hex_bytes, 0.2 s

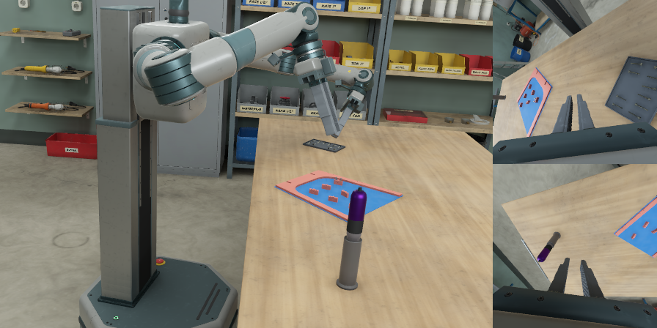R 220 320 1213, 36 90 -22, 40 6 91, 27. L 374 542 1980, -44 73 -52, -7 55 83, 12. Base. Camera 632, 2 33 94, 100 -6 0

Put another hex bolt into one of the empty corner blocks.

800800800800800800C968079E76D086D7F53AEE7C800800800
